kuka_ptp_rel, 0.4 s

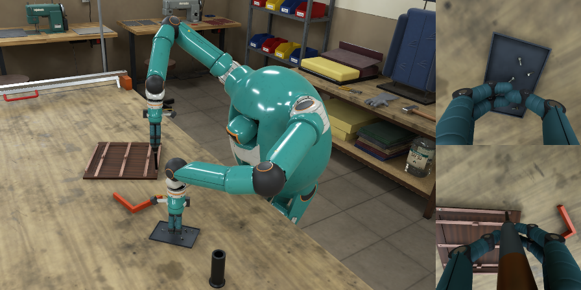R joints -32 137 40 125 108 -52 -12, 377 -264 152, 5 3 -100, 38 92 5, 20, tips 0 -19 144, 12 18 145, -12 18 145. L joints 86 50 -78 98 -102 78 -57, 480 126 25, 0 0 -100, -58 -82 0, 0, tips 0 3 128, 12 -3 129, -12 -4 130. Torso joints 441. Base. Camera 951 1044 890, -49 -73 -47, -84 54 5

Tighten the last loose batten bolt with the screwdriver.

R: GRIP(5.0)
